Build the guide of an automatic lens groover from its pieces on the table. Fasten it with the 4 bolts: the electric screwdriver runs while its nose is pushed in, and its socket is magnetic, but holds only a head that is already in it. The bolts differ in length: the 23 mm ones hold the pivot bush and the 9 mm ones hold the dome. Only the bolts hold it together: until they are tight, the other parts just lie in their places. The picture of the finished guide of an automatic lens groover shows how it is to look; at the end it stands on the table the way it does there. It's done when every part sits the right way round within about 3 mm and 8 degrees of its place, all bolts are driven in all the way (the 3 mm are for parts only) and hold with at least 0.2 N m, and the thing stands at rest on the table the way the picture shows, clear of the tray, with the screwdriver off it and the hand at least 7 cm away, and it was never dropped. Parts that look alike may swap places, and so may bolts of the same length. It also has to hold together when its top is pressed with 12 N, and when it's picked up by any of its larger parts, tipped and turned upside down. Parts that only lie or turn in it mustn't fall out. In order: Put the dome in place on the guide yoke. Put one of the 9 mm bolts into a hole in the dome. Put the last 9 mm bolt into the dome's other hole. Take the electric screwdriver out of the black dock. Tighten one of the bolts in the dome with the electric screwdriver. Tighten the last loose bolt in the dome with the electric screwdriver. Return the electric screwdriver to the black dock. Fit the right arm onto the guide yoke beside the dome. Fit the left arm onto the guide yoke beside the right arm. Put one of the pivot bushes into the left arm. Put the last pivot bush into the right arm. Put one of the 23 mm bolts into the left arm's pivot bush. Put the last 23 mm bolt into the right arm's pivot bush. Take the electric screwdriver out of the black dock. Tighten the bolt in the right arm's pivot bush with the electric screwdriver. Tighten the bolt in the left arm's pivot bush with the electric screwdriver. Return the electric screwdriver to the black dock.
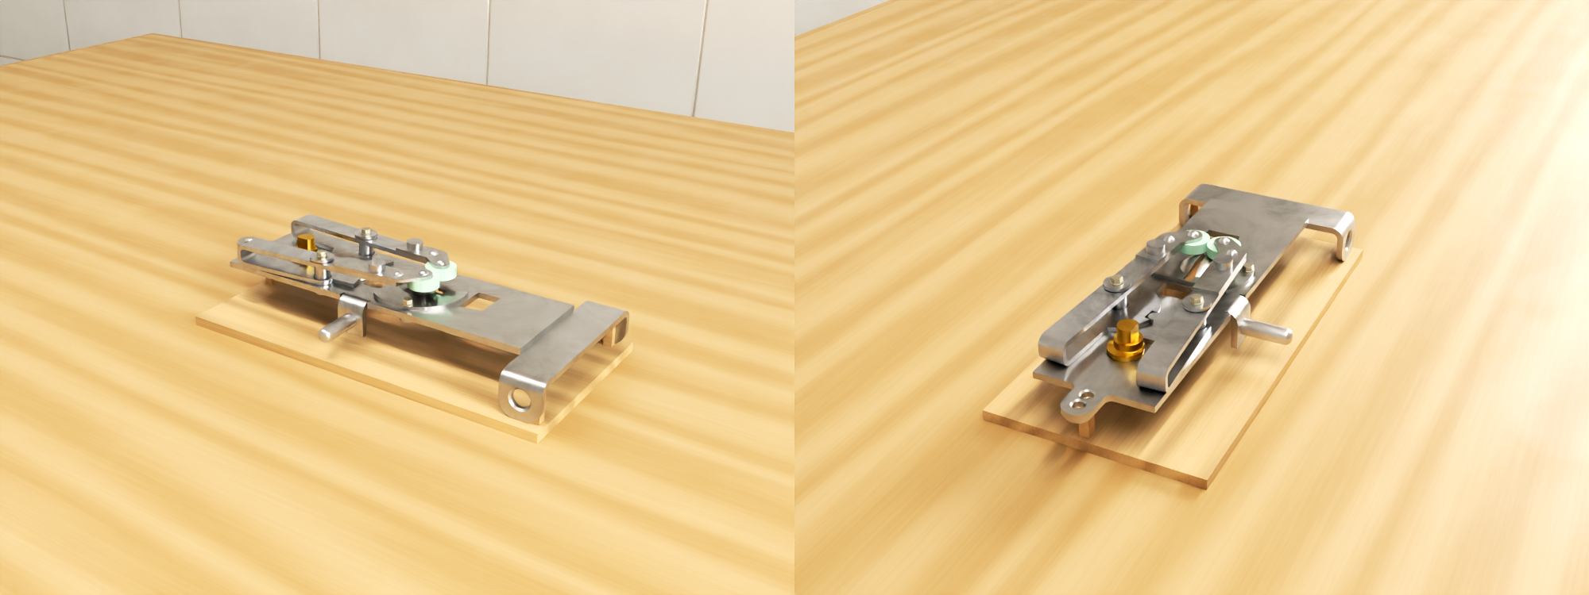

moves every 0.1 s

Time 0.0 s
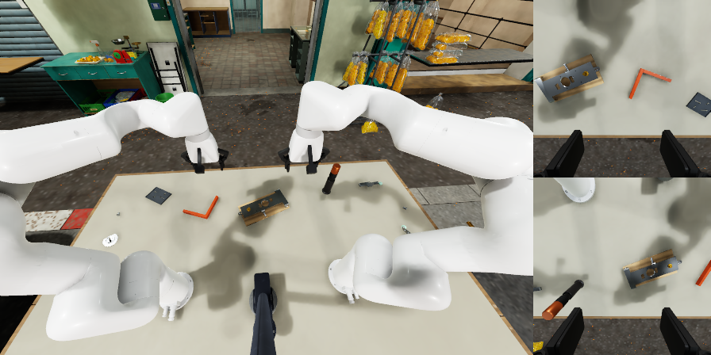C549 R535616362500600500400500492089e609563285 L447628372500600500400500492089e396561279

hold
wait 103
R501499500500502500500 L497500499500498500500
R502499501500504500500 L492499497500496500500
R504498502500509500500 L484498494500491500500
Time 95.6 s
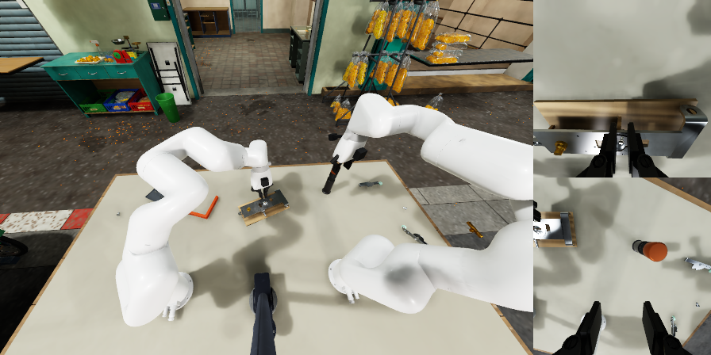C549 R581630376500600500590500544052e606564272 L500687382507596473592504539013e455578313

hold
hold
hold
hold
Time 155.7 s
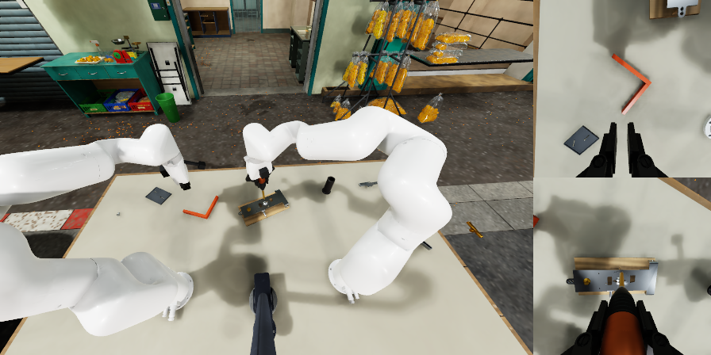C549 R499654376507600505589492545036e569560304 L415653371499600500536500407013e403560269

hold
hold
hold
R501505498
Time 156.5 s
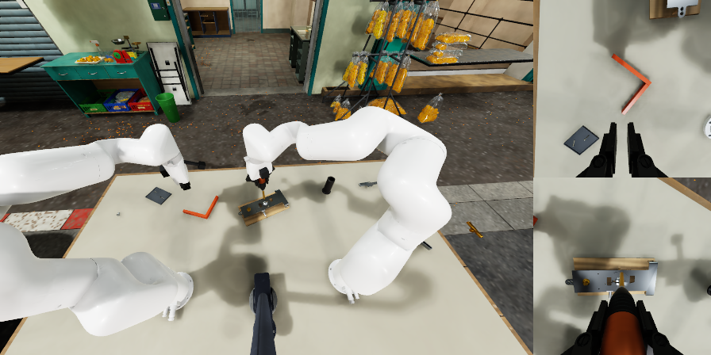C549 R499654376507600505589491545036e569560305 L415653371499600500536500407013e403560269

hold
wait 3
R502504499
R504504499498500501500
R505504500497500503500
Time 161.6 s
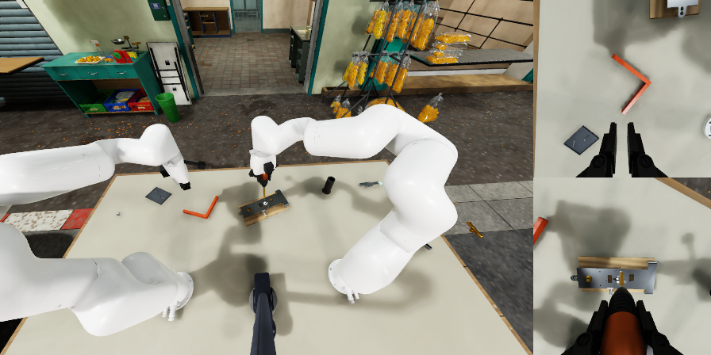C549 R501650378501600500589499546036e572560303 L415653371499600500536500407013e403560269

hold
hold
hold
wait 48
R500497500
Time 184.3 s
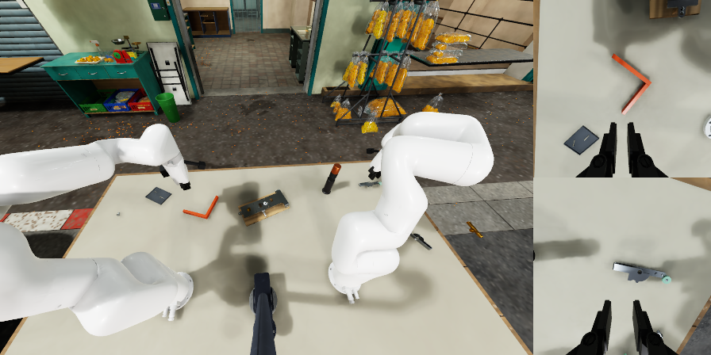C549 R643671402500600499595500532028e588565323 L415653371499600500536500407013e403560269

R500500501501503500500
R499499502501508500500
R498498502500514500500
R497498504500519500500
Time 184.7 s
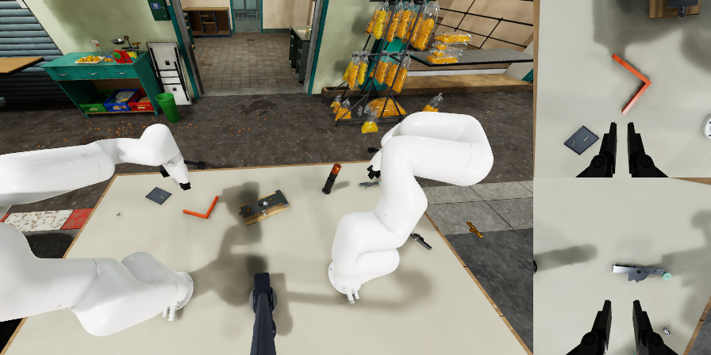C549 R643671402500600500598500522028e588565322 L415653371499600500536500407013e403560269

R498500505501523500500
R497502506501527501500
R498503506501528501500
R497504506501529500500
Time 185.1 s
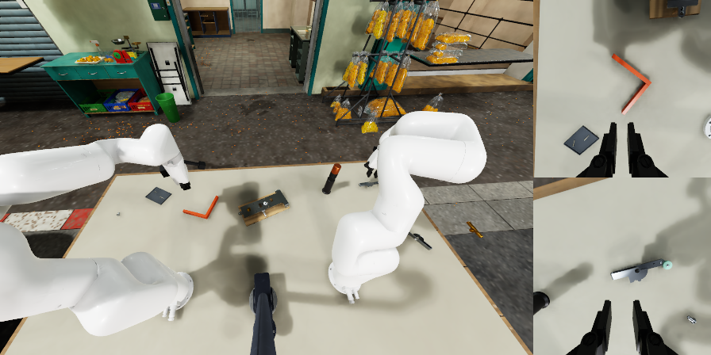C549 R642671405500600501598501480028e587566324 L415653371499600500536500407013e403560269

R497506506501528500500
R498507505501529501500
R499508503500528501500
R498507503501528500500
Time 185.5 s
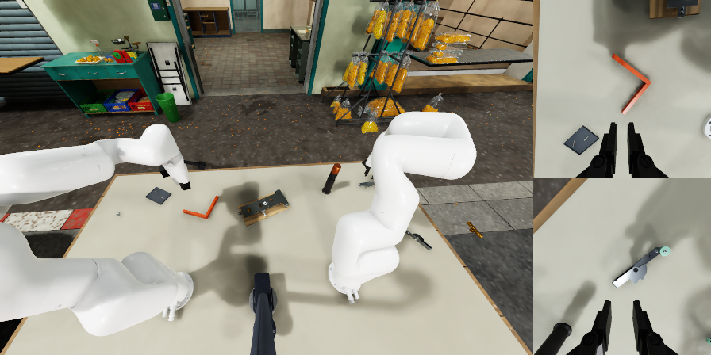C549 R641674407500600502581501442028e585567327 L415653371499600500536500407013e403560269

R499507502501528500500
R499509501501529501500
R499508502501529501500
R499509501500528501500
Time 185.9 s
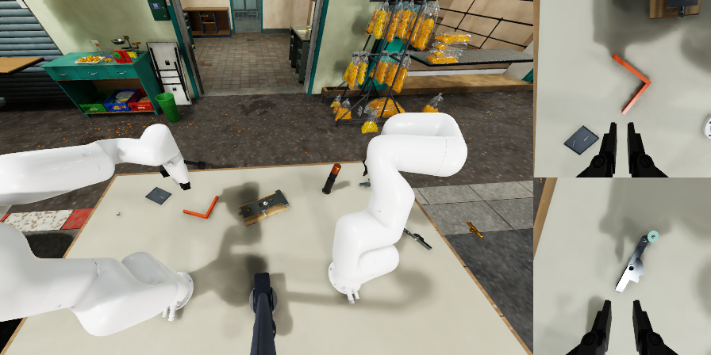C549 R640677407500600504551503414028e583568329 L415653371499600500536500407013e403560269

R499510501500527501500
R499511501501525501500
R500512501501521501500
R499516500500515501500e494507510
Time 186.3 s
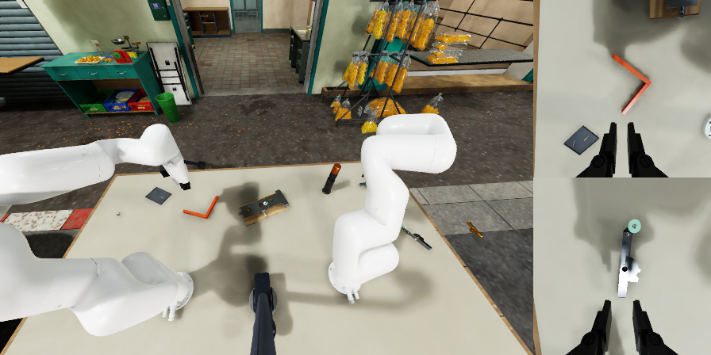C549 R640682408499600504519504402028e582570333 L415653371499600500536500407013e403560269

R499516500500508500500
R500514500501504500500
R502511499
R500508499
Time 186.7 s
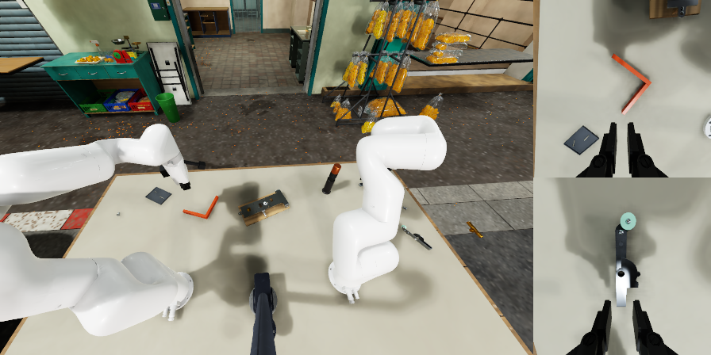C549 R640688407499600505514505401028e581573336 L415653371499600500536500407013e403560269

hold
hold
hold
R500500500
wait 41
R500502500
R501505501
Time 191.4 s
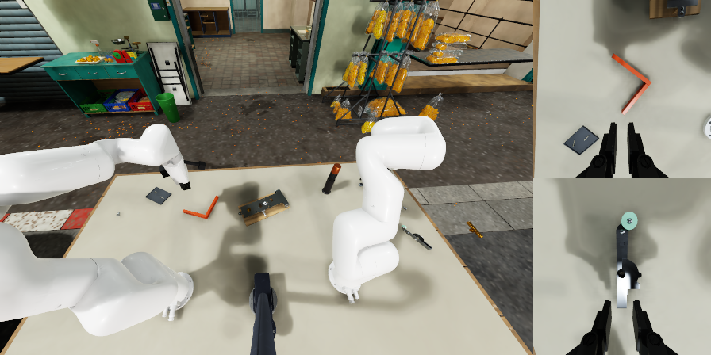C549 R640689408500600505514505401028e581573337 L415653371499600500536500407013e403560269

R501509500499500500500
R500512500
R499513500
R499513500
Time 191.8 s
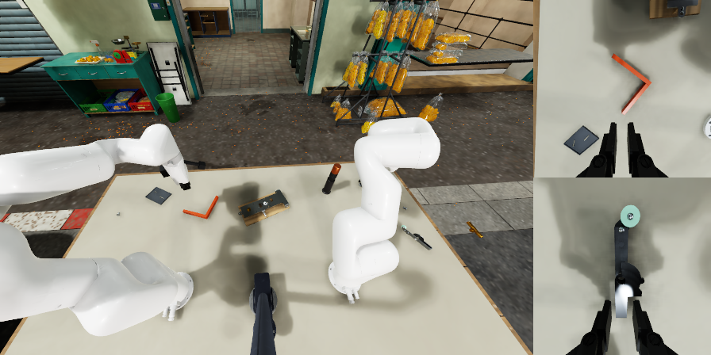C549 R640694408500600504514504401028e581575339 L415653371499600500536500407013e403560269

R500509501
R500506501
R500503501
hold
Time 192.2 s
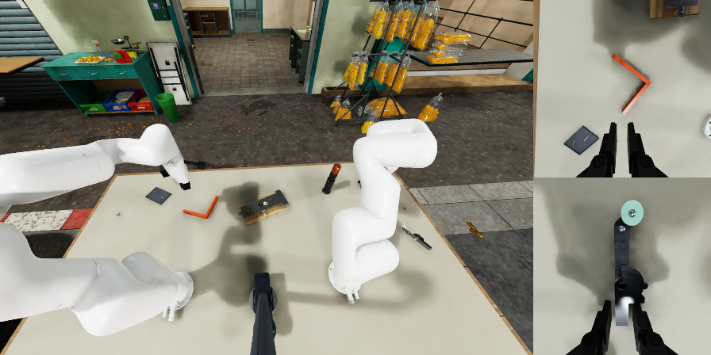C549 R640696408500600504514504401028e581577341 L415653371499600500536500407013e403560269

hold
R500500500500500500481
hold
hold
hold
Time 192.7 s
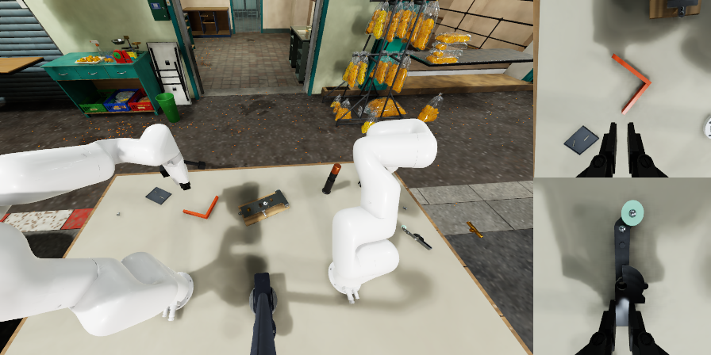C549 R640696408500600504514504401014e582577341 L415653371499600500536500407013e403560269

hold
hold
hold
R500496500
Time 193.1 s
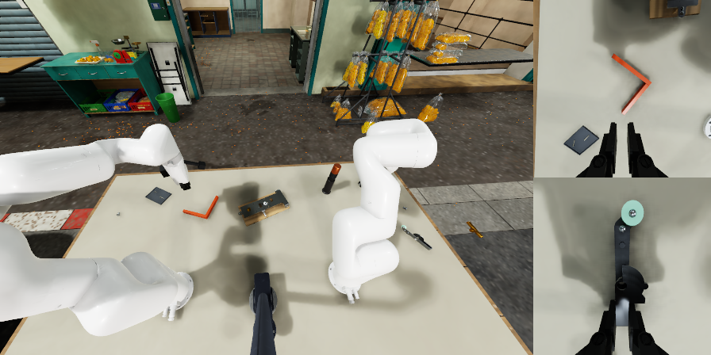C549 R640696408500600504514504401014e581577341 L415653371499600500536500407013e403560269

R500493500
R500490501
R500491500
R500494500
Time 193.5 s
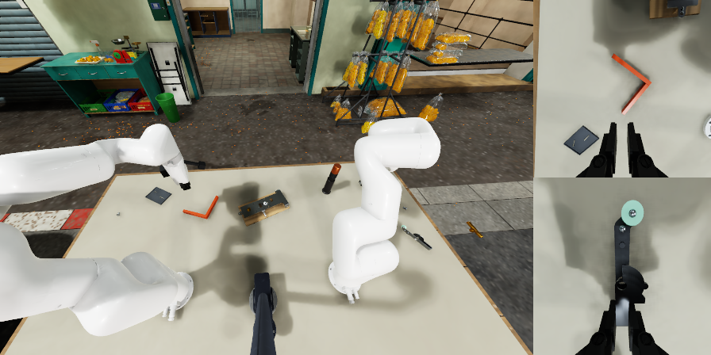C549 R640693408499600504514504401014e581575339 L415653371499600500536500407013e403560269

hold
hold
hold
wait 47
R500499500 L501499500500499499500
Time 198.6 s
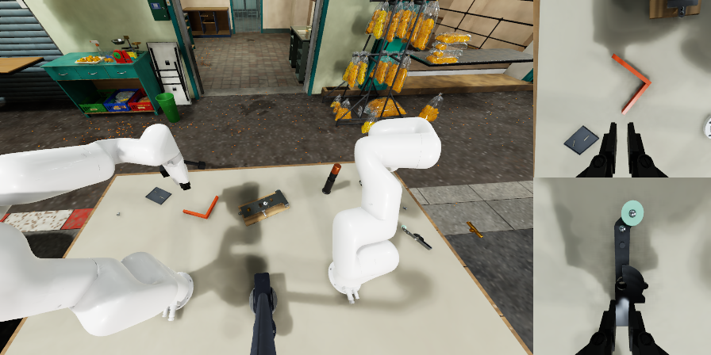C549 R640692408499600504514504401014e581575339 L415653371499600500536500407013e403560269

R500495499 L505497501500498497500
R499491497500499501500 L511494503500497494505
R497484490499496503500 L521491505500494489500
R494480482498493506500 L530490506499491484500
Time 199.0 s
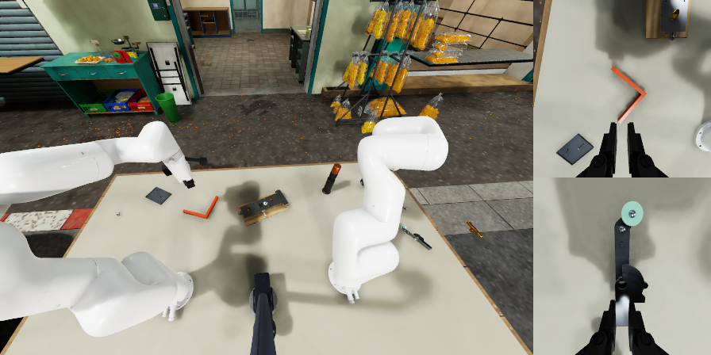C549 R639689406497600503516504401014e582573336 L420650372508600500540497409013e402560269

R490475474498489510500 L538490508498488480500
R484474465498485513500 L545491510497487477500
R478474459498482516500 L548493511495487475503
R473476458499481518500 L549493512495486474506
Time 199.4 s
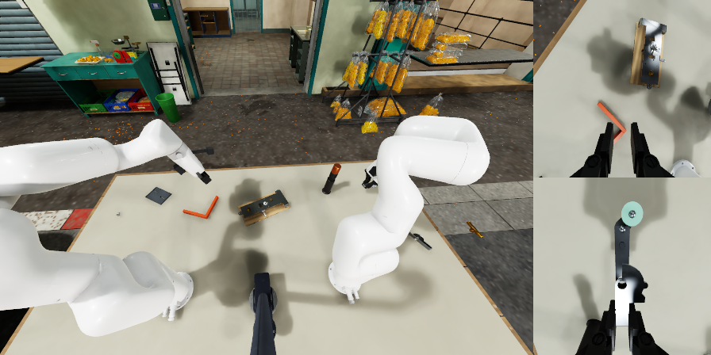C549 R633678393481598499535506406014e586565323 L438647376538593500552479417022e403560274

R469478458500480519500 L549494512493487474500
R466479460502480519500 L550494512492488473500
R462481462503481519500 L550496511491489474500
R458482463504482520500 L550498510490489474503
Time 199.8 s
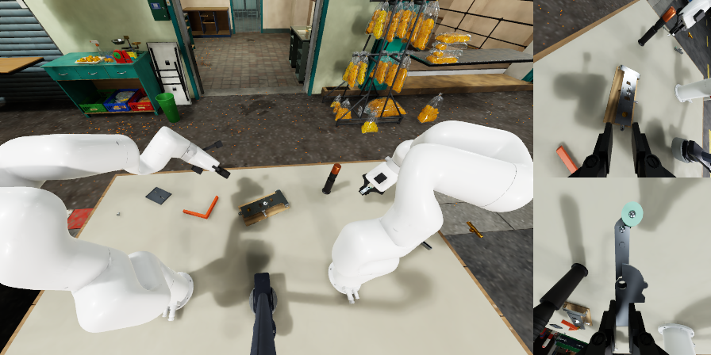C549 R620670376457590493556521420014e589560308 L458644380568573500553450431024e409559282

R455484467505482520500 L549501509490490474500
R452485470506482521500 L548504509490490474500
R450487474508483521500 L546505509490492477500
R450487477509485521500 L540505508492495482500
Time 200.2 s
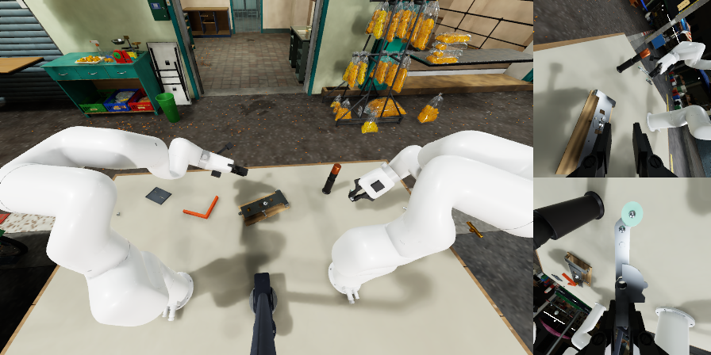C549 R598663362434574487565548440014e591559297 L480645385590543501538423448027e422560294

R446489480511486522500 L534505506494497487500
R444490482512487522500 L526506504496498491500e523507514
R442492485513488522500 L518504502
R444493489513490521500 L509503500
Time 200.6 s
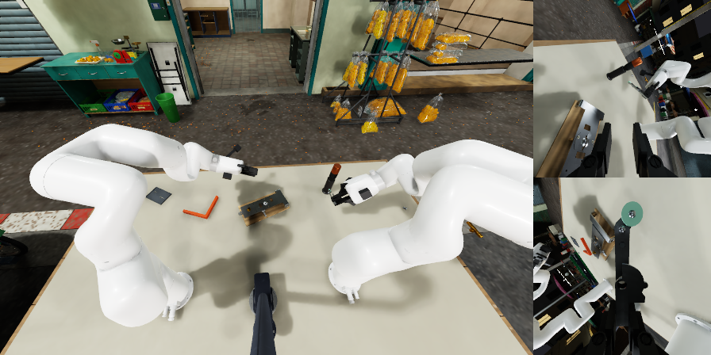C549 R575659355417553484555574462014e591558291 L490647386594534501530418452027e431563300

R442494491514491522500 L504501501
R443495494515493522500
R443495498516494521500
R442496501516495521500
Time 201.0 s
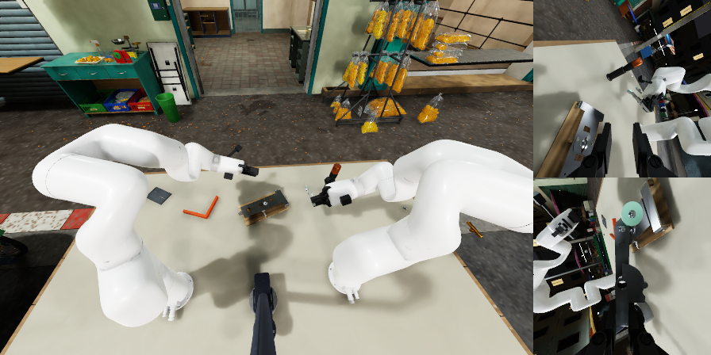C549 R552657353406530483532594486014e590558296 L490648386594534501530418452027e432563300

R441497505517497521500
R443499508517499521500
R443501511518500521500
R445502515518502521500e465517552
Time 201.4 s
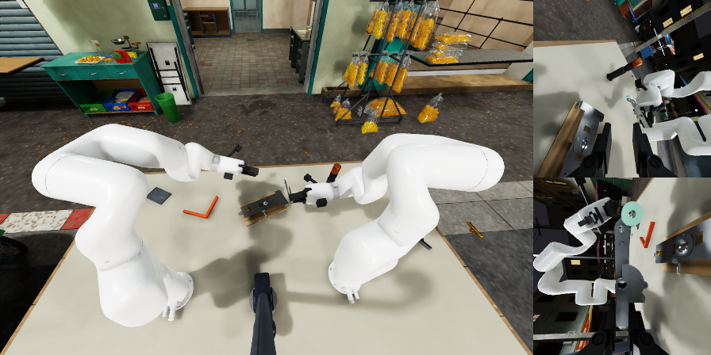C549 R528656357401505485504599511014e582561311 L490648386594534501530418452027e432563300

R447504521518504521500
R452504526517505520500
R455504529517506519500
R459503529515507517500
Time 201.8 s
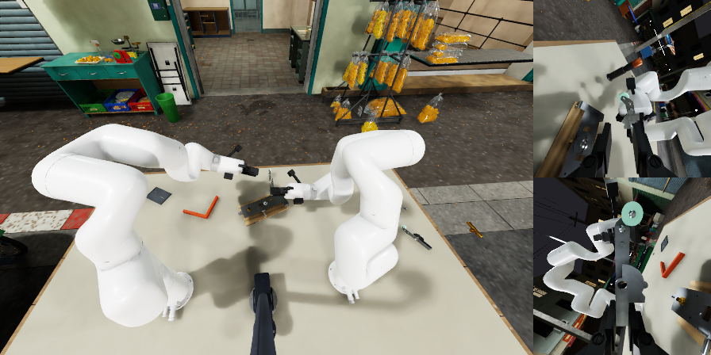C549 R509657367402481489479591535014e568571331 L490648386594534501530418452027e432563300

R464502526513507514500
R472500520509506510500
R480499514506504506500
R488499508503502503500
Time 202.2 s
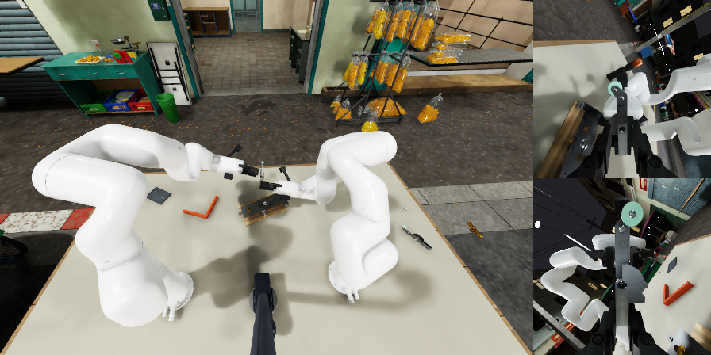C549 R499657375405470492470583547014e562579339 L490648386594534501530418452027e432563300

hold
R498500500
hold
hold
hold
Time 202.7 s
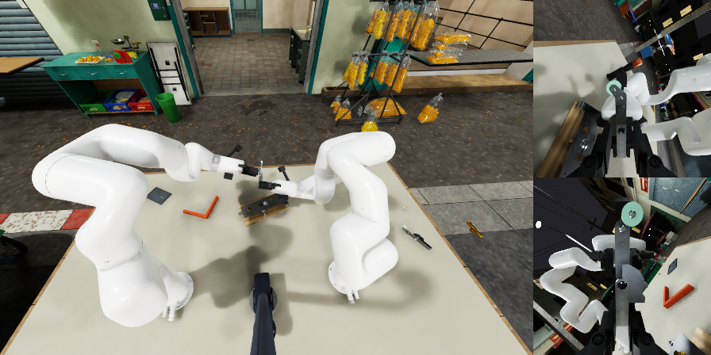C549 R498657375405470492470583547014e561579339 L490648386594534501530418452027e432563300

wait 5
R500500500500500501500
hold
hold
hold
hold
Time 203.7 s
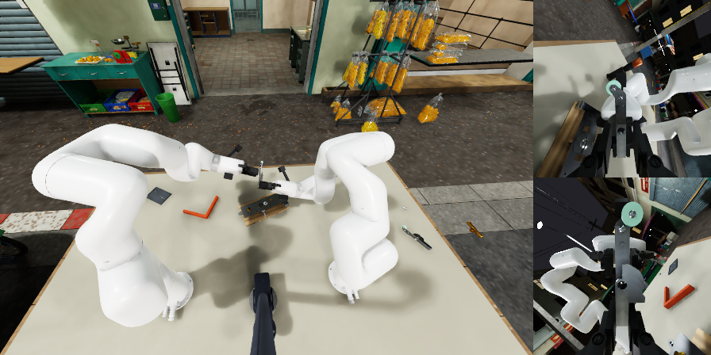C549 R498657375405469492469583547014e561580340 L490648386594534501530418452027e432563300

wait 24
L502501499500499500500
L504502499500498500500
L507504498500498500500
L508504498500498500500
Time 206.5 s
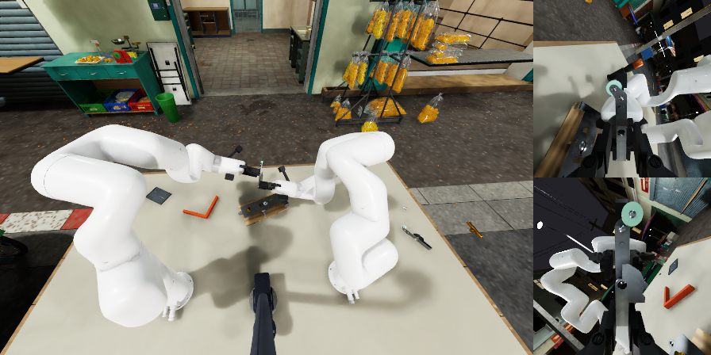C549 R498657375405469492469583547014e561580340 L492648386594534503531418453027e432562300

L508504498
L507503500500499500500
L505502501
L504501501
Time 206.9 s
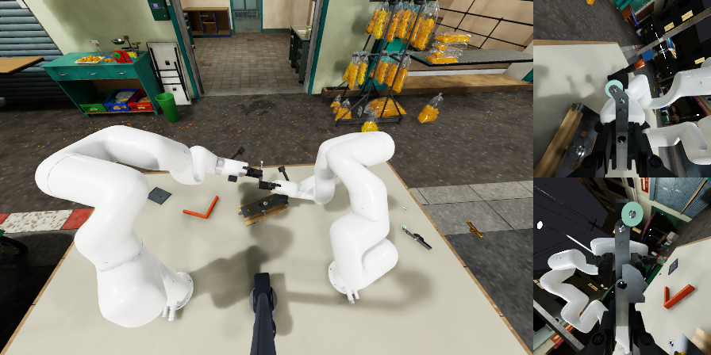C549 R498657375405469492469583547014e561580340 L495650385594534504532417453027e433563299

hold
hold
hold
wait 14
L500500500500500500481
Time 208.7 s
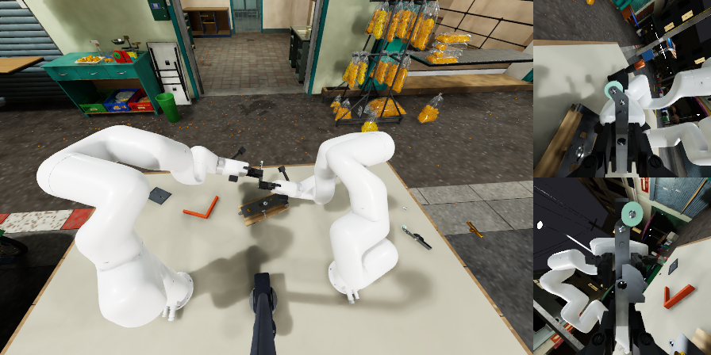C549 R498657375405469492469583547014e561580340 L495650386594534504532417453027e433563300

hold
hold
hold
hold
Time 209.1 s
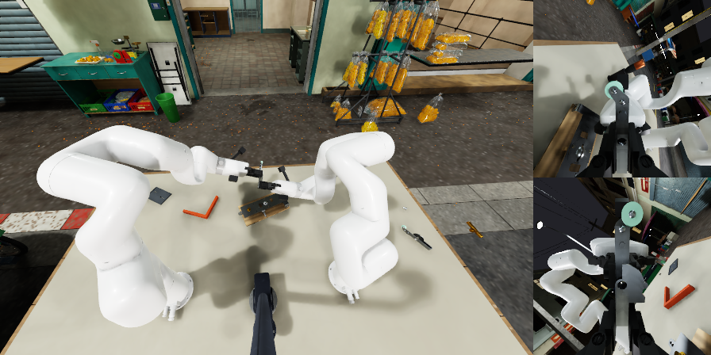C549 R498657375405469492469583547014e561580340 L495650386594534505532418453014e433563300

hold
hold
hold
R500500500500500500514
R500500500500500500512
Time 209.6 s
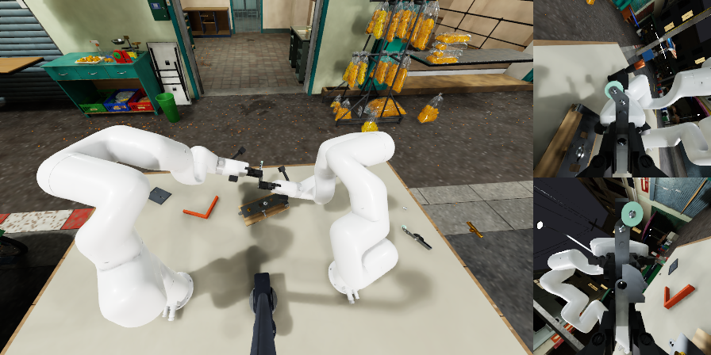C549 R498657375405469492469583547016e561580340 L495650386594534505532418453014e433563300

hold
hold
hold
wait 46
R503501501 L497499500
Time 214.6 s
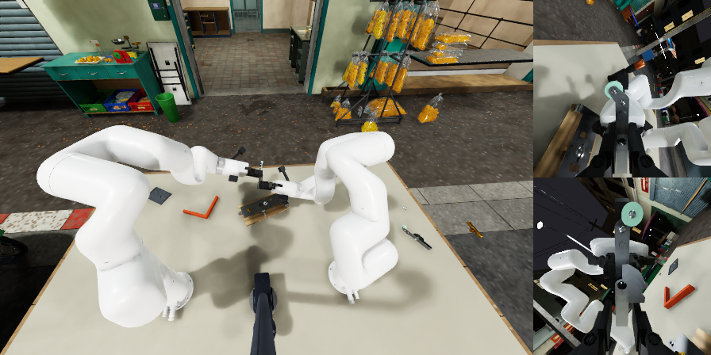C549 R498657375405469492469583547026e561580340 L495650386594534504532418453014e433563300

R507502502 L494498499500500502500
R514503502500500499500 L491497494502501506500
R519503500500500498500 L492498488504502510500
R524501494499500495500 L495501482506504516500
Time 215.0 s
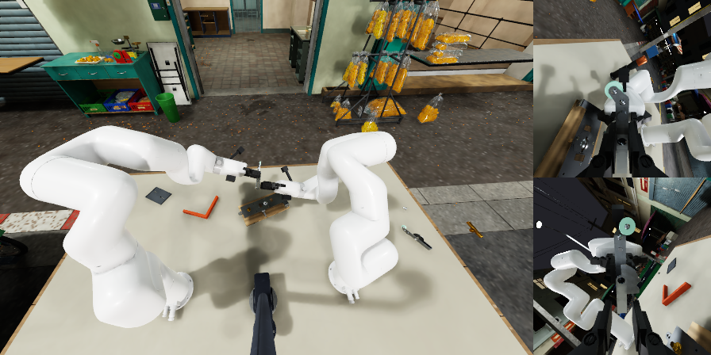C549 R503658375405470492470583547026e563580341 L492649383591540504537421451014e428561296

R525496486498499491500 L498504478507505522500
R523488477497499486500 L503508474508507525500
R521482470496499481500 L504512475509507526500
R519475463495499477500 L505517476509509527500
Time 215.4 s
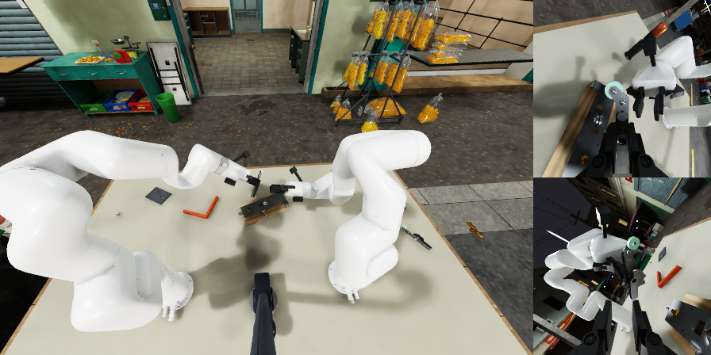C549 R511655368402484493482588544026e571567325 L492652375577564502553439441014e417558287

R520472460494499474500 L504519480508510528500
R524470459494500473500 L504523482507511528500
R529473462495501473500 L502524485506510526500
R535473468496502472500 L501527486504511526500
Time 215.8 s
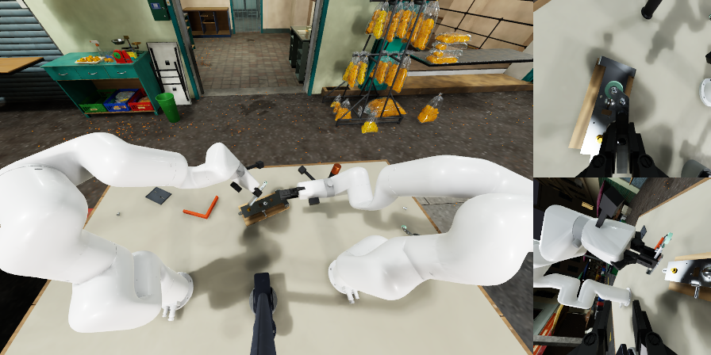C549 R521644352402518492514592536026e598562274 L493660367547588502562469428014e419558286

R537475473495502472500 L500527487503512526500
R543476480495503471500 L500529490502512525500
R546480485495503472500 L499527494501510522500
R550483495495504472500 L499526497500507517500
